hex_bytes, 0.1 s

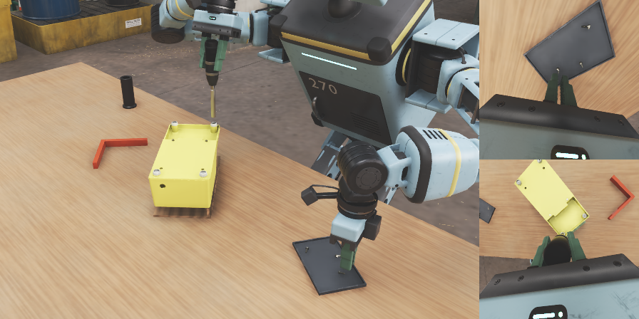R -70 377 1097, -18 94 -30, -86 0 51, 32. L 207 618 672, 1 100 0, 51 0 86, 7. Base. Camera 656, 0 51 86, 100 0 0

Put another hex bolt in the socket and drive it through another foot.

800800800800800800FF88007FF82B7FF7FE727EC0800800800
